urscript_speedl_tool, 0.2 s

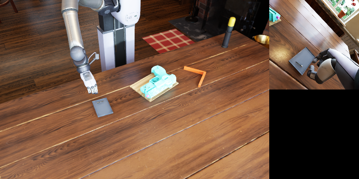R -191 799 879, 6 99 15, 43 11 -90, 3, tips 14 28 90, 15 51 92, 5 37 62, -8 34 55. Base. Camera 884, 1 67 74, 100 -1 0

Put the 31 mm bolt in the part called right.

speedl(in_tool([-0.068, 0.031, 0.051, -0.25, -0.32, -0.24]), a=5)
rq_move(245)
set_thumb([0.000, 0.000, 0.000])
set_index([0.000, 0.000, 0.000])
set_middle([0.000, 0.000, 0.000])
set_ring([0.000, 0.000, 0.000])
set_base([0.000, 0.000, 0.00])
